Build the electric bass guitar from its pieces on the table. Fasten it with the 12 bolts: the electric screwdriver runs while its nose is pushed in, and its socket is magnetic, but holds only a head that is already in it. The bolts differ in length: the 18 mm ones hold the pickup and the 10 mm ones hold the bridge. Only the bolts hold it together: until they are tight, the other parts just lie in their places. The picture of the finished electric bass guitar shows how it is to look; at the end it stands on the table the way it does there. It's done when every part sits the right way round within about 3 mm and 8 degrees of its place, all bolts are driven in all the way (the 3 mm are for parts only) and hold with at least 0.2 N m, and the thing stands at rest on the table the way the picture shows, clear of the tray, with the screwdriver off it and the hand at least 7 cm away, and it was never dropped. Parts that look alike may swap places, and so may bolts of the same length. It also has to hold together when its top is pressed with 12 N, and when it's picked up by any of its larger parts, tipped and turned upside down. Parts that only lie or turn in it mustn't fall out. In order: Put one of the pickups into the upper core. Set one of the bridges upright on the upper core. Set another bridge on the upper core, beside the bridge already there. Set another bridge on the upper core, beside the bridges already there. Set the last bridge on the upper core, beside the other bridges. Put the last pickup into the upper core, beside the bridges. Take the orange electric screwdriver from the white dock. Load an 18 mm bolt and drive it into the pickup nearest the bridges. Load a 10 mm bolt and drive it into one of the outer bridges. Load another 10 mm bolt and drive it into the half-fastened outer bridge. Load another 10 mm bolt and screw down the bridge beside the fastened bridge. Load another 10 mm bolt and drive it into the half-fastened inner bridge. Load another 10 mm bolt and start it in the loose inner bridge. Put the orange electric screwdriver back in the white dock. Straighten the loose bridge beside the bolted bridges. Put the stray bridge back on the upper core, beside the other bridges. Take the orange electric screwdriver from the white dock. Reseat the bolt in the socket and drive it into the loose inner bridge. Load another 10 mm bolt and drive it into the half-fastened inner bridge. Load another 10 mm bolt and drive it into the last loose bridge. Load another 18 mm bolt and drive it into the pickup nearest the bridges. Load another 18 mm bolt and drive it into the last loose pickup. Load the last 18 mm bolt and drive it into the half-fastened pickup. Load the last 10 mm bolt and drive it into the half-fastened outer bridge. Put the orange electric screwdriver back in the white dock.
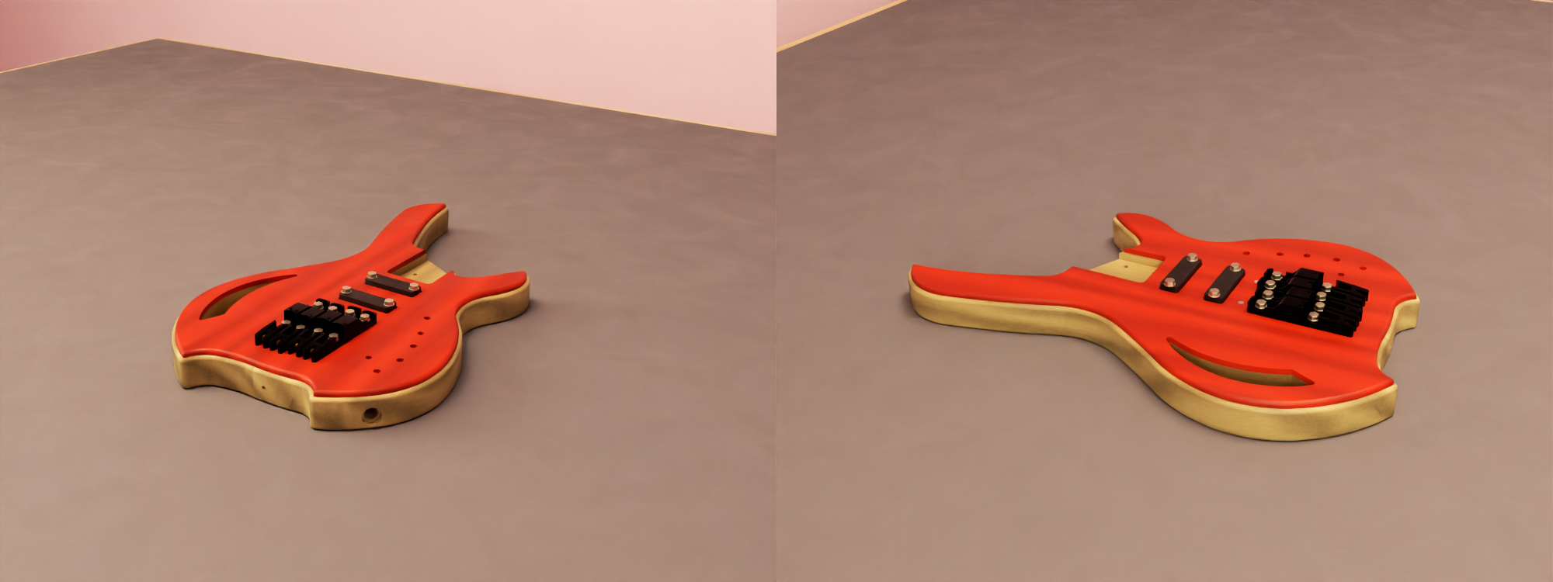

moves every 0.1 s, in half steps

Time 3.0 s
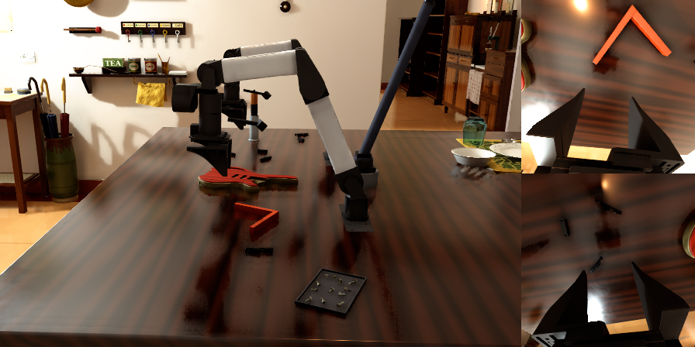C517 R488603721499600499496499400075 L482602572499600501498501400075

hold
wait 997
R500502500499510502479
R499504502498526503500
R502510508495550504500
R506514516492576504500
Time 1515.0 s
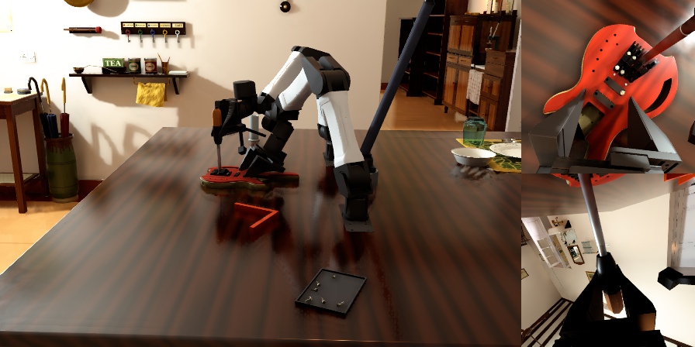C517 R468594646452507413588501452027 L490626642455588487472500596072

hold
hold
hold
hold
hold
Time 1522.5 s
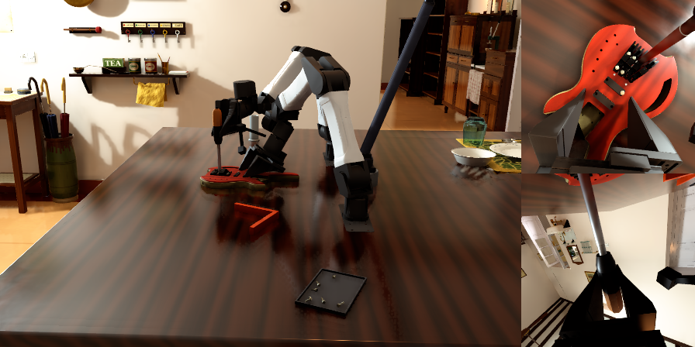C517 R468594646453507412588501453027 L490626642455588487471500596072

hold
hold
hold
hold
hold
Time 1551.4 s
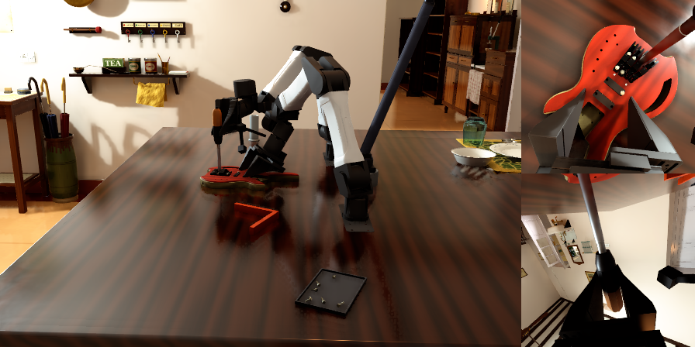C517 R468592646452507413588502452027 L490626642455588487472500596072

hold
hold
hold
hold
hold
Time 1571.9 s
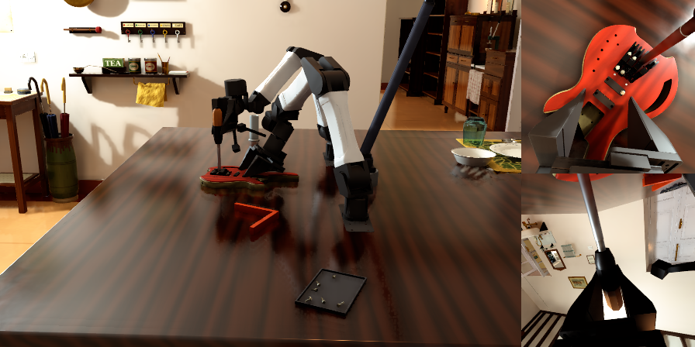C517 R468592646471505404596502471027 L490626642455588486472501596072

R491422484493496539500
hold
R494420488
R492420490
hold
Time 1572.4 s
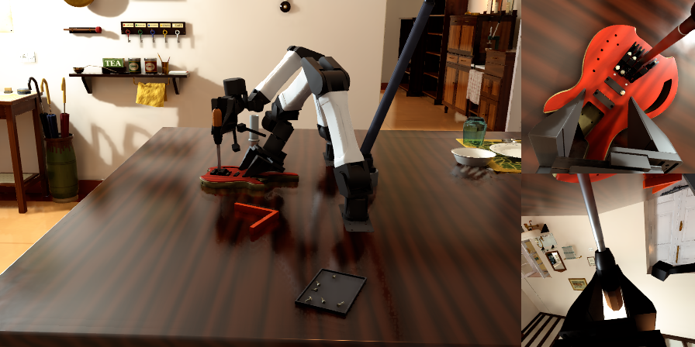C517 R468591645471507405596503471027 L490626642455588486472501596072

hold
hold
hold
hold
hold
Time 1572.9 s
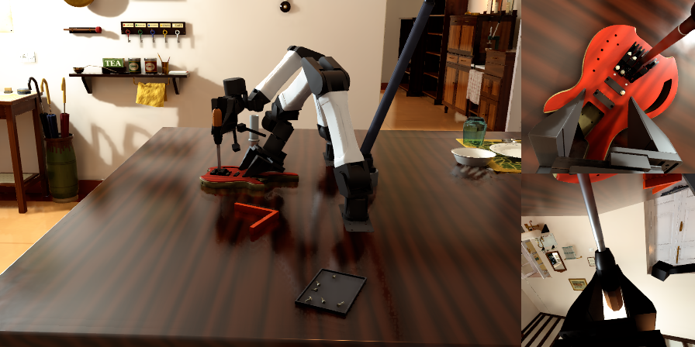C517 R468591645471507405596503471027 L490626642455588486471501596072

hold
hold
hold
hold
hold
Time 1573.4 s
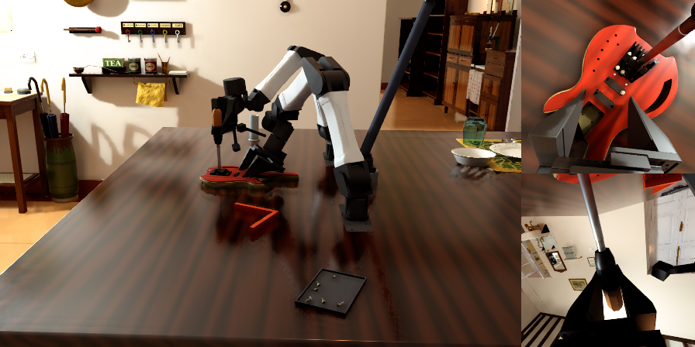C517 R468591645471507405596503471027 L490626642455588486471501596072

hold
hold
hold
hold
hold
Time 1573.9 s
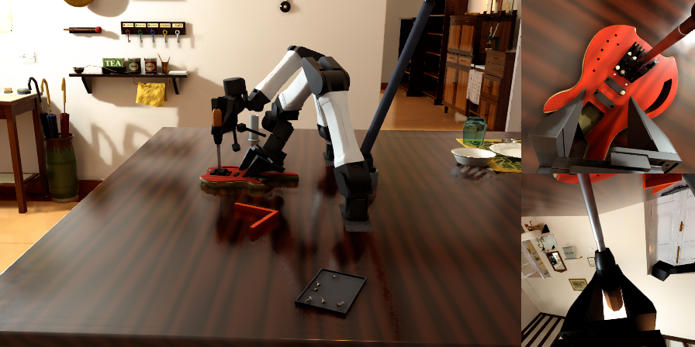C517 R468592645471507405596503471027 L490626642455588486471501596072

hold
hold
hold
hold
hold
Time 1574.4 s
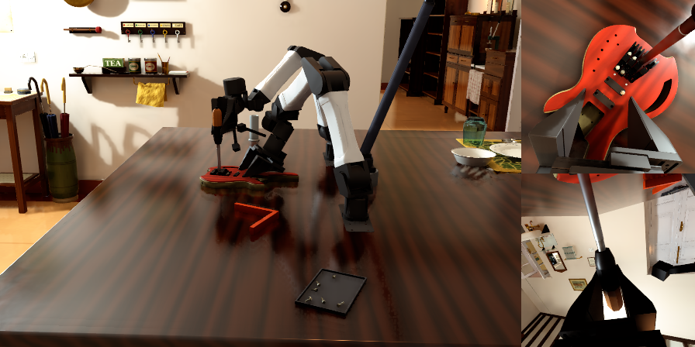C517 R468591645471507405596503471027 L490626642455588486471501596072

hold
hold
hold
hold
hold
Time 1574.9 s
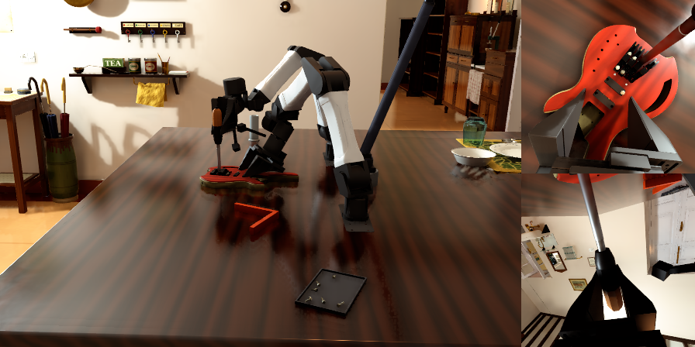C517 R468591645471507405596503471027 L490626642455588486471501596072

hold
hold
hold
hold
hold
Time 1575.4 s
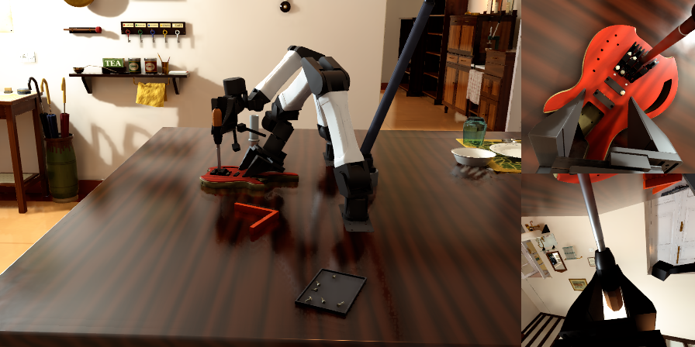C517 R468591645471507405596503471027 L490626642455588486471501596072

hold
hold
hold
hold
hold
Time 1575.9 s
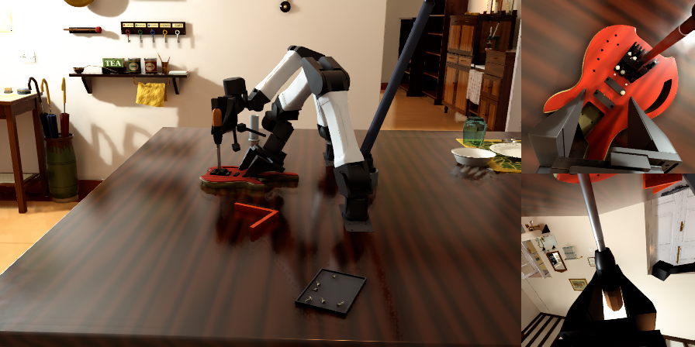C517 R468591645471507405596503471027 L490626642455588486471501596072

hold
hold
hold
hold
hold
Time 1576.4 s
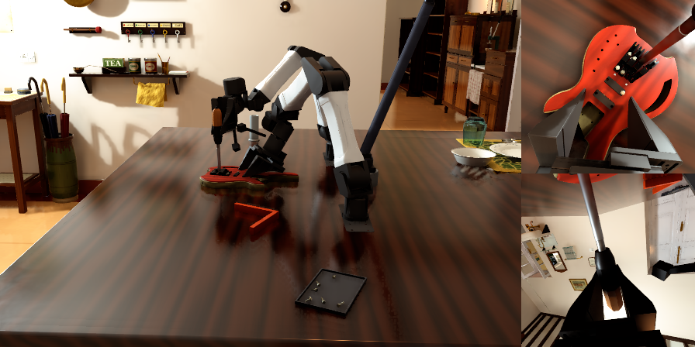C517 R468591645471508405596503471027 L490626642455588486471501596072

hold
hold
hold
hold
hold
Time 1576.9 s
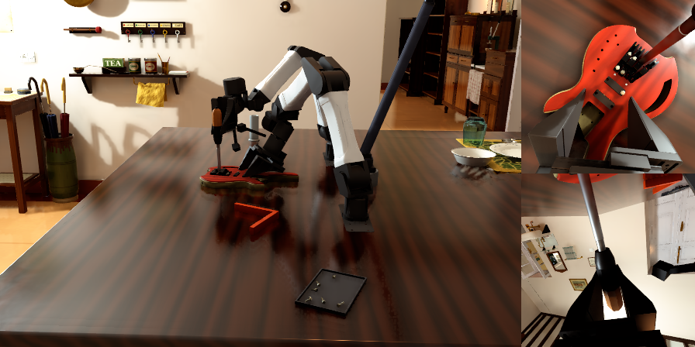C517 R468591645471508405596503471027 L490626642455588486471501596072

hold
hold
hold
hold
hold
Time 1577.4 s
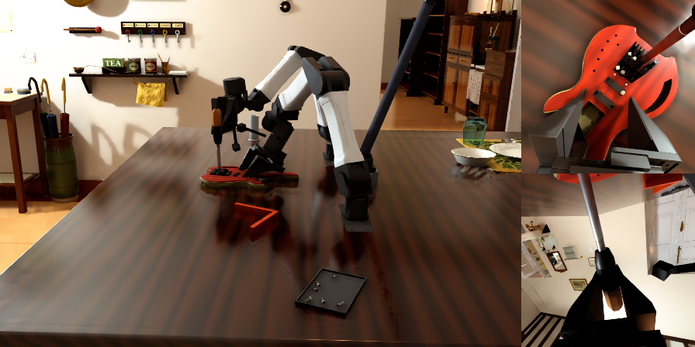C517 R468591645471508405596503471027 L490626642455588486471501596072

hold
hold
hold
hold
hold
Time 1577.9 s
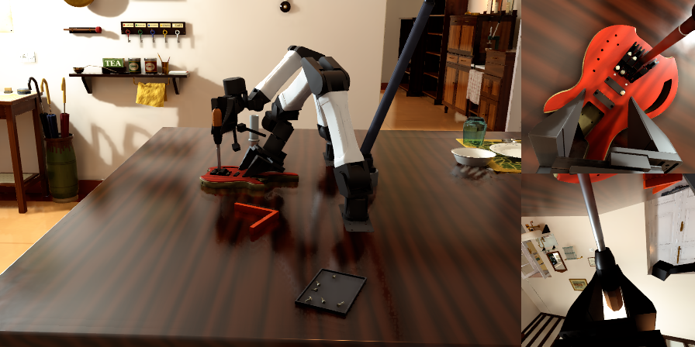C517 R468591645471508405596503471026 L490626642455588486471501596072

hold
hold
hold
hold
hold
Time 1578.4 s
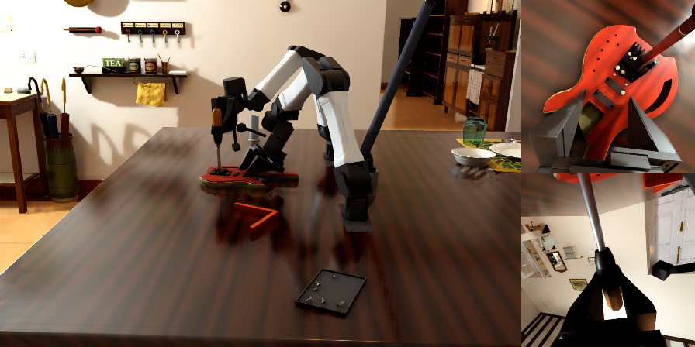C517 R468591645471508405596503471027 L490626642455588486471501596072

hold
hold
hold
hold
hold
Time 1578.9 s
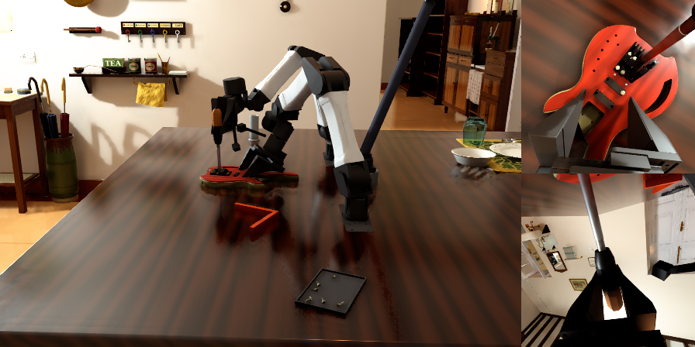C517 R468591645471508405596503471027 L490626642455588486471501596072

hold
hold
hold
hold
hold
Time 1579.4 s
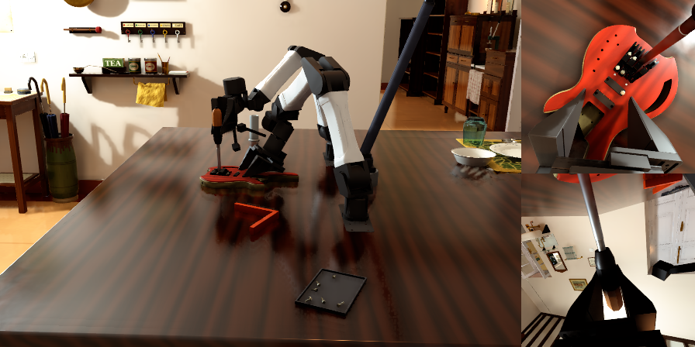C517 R468591645471508405596503471027 L490626642455588486471501596072

hold
hold
hold
hold
hold
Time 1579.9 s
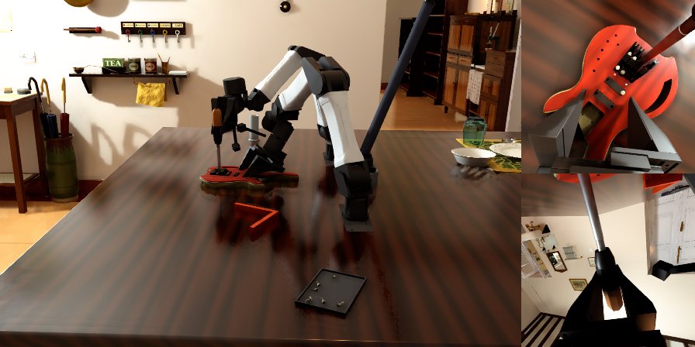C517 R468591645471508405596503471027 L490626642455588486471501596072

hold
hold
hold
hold
hold
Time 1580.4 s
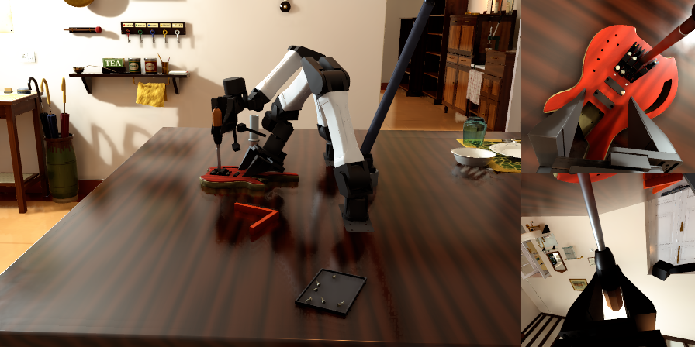C517 R468591645471508405596503471027 L490626642455588486471501596072

hold
hold
hold
hold
hold
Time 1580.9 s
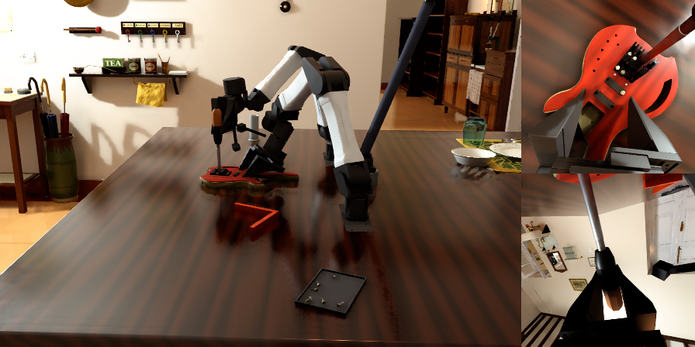C517 R468591645471508405596503471027 L490626642455588486472501596072

hold
hold
hold
hold
hold
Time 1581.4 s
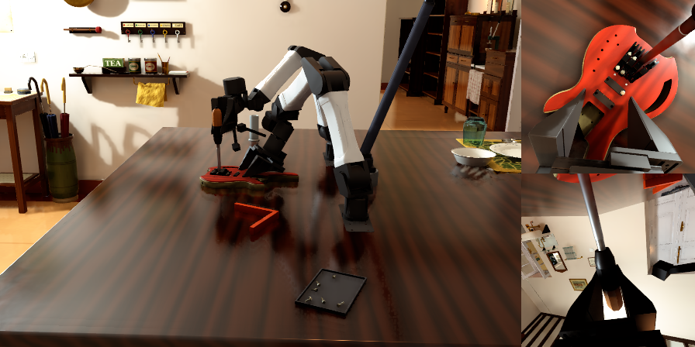C517 R468591645471508405596503471027 L490626642455588486472501596072

hold
hold
hold
hold
hold
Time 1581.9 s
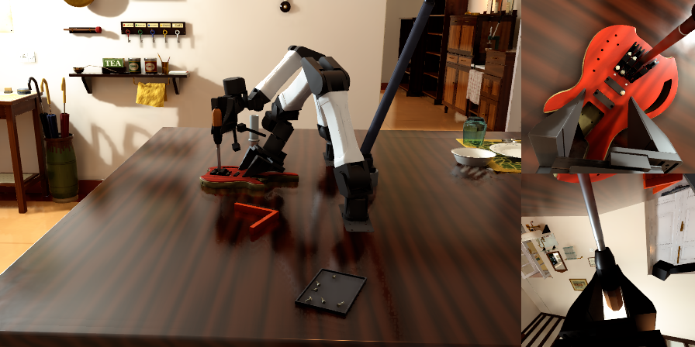C517 R468591645471508405596503471027 L490626642455588486472501596072

hold
hold
hold
hold
hold
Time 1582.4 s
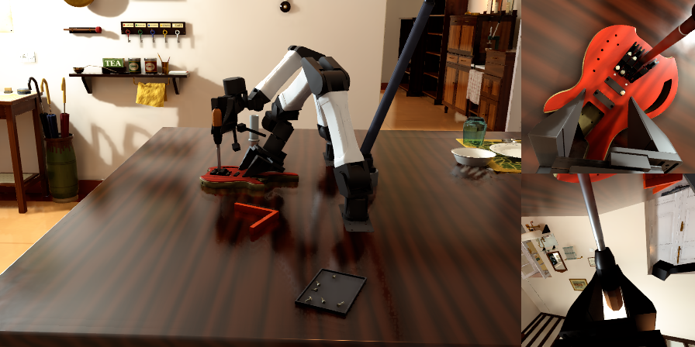C517 R468591645471508405596503471027 L490626642455588486472501596072

hold
hold
R494424488
R494428488487494537500
R492434490488494535500
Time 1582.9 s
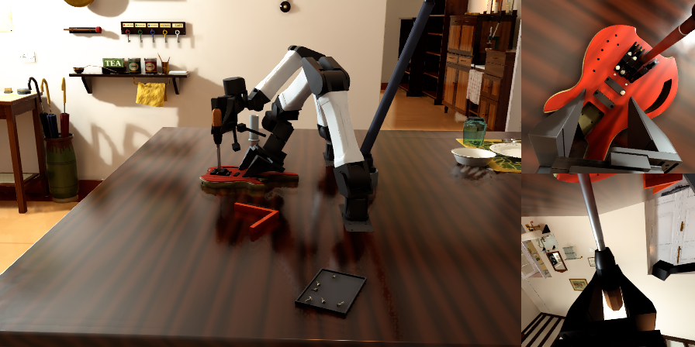C517 R468591645471508405596503471027 L490626642455588486472501596072

R492442490488494531500
R494452491491494528500
R497460491490494525500
R497470491492494522500
R498478492493496517500
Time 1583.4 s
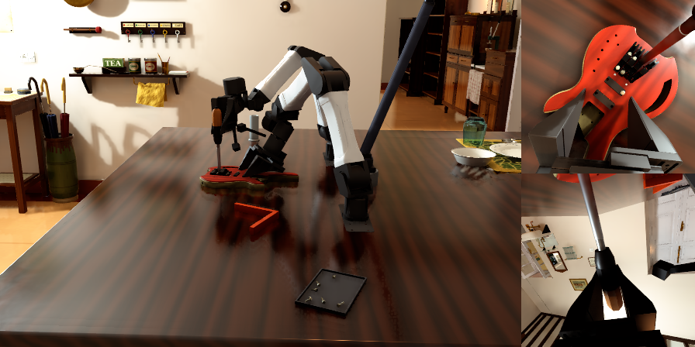C517 R468592645471508405596502471027 L490626642455588486472501596072

R500486493495496514500
R499494494496496509500
R501500496498496506500
R502506494499496504500
R503506495499496504500
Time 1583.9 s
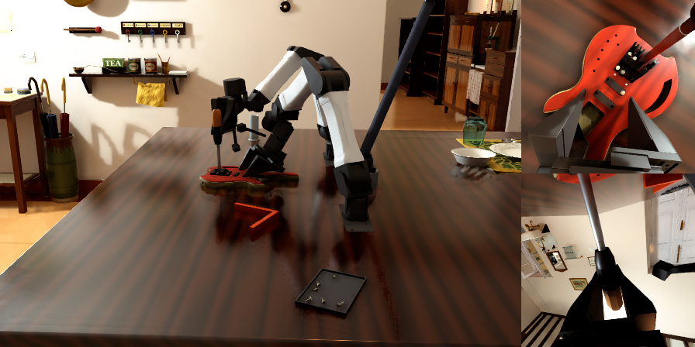C517 R468593645471507405596501471027 L490626642455588486472501596072

hold
hold
hold
hold
R503506495
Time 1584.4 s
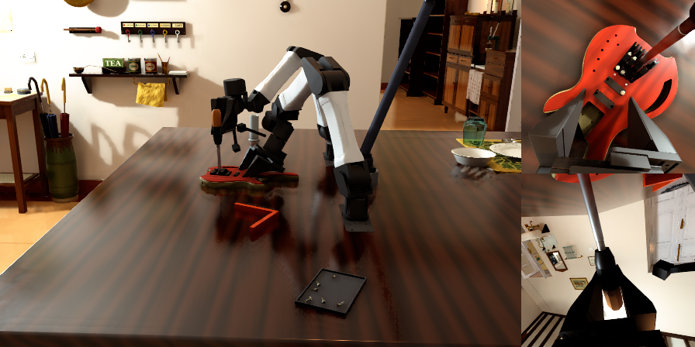C517 R468593645471507405596500471027 L490626642455588486472501596072

hold
hold
hold
hold
hold
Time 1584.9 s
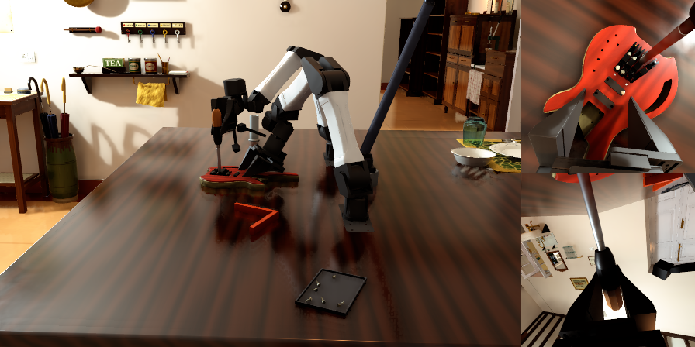C517 R468593645471507405596500471027 L490626642455588486472501596072

hold
hold
hold
hold
hold
